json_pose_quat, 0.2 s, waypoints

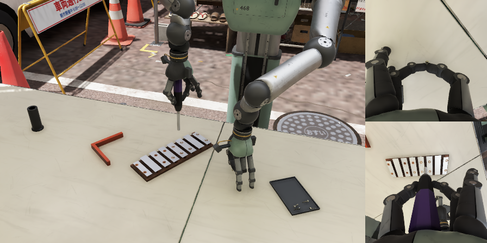R 520 -211 219, 0 0 -100, -83 55 0, 22, tips 0 -22 144, 23 87 142, 0 17 145, -23 78 145. L 615 16 28, 3 -5 -100, -82 -57 0, 0, tips 0 9 129, 23 -78 145, 0 -5 130, -23 -78 145. Base. Camera 1503 81 808, -80 -23 -56, -28 96 1
{"right": {"position": [0.520, -0.211, 0.219], "rotation": [0.001, -0.474, 0.881, 0.000], "gripper": 0.022, "thumb": [0.000, -0.022, 0.144], "index": [0.023, 0.087, 0.142], "middle": [0.000, 0.017, 0.145], "ring": [-0.023, 0.078, 0.145]}, "left": {"position": [0.615, 0.016, 0.028], "rotation": [0.013, 0.886, -0.462, 0.026], "gripper": 0.000, "thumb": [0.000, 0.009, 0.129], "index": [0.023, -0.078, 0.145], "middle": [0.000, -0.005, 0.130], "ring": [-0.023, -0.078, 0.145]}, "base": [0.000, 0.000, 0.000]}

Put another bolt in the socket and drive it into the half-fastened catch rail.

{"right": {"position": [0.525, -0.195, 0.222], "gripper": 0.006, "thumb": [0.000, 0.002, 0.134], "index": [0.023, 0.089, 0.140], "middle": [0.000, -0.017, 0.125]}, "left": {"position": [0.612, 0.017, 0.046], "rotation": [0.054, 0.877, -0.472, 0.064], "thumb": [0.000, 0.005, 0.126], "middle": [0.000, 0.000, 0.127]}, "base": [0.000, 0.000, 0.001]}
